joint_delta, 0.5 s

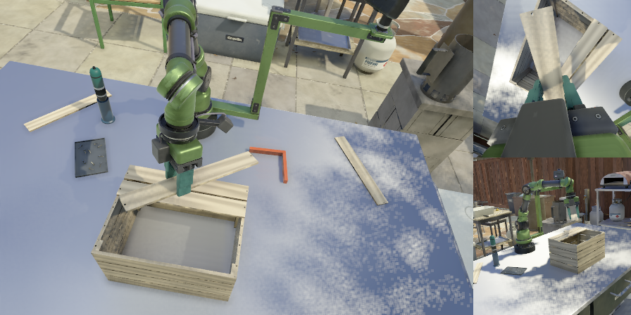R joints 8 22 25 70 -41 98 34, 473 66 311, 16 0 -99, -75 -64 -12, 41. Camera 820 168 840, -64 1 -77, -13 98 12

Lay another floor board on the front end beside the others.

R476606421452495566737490
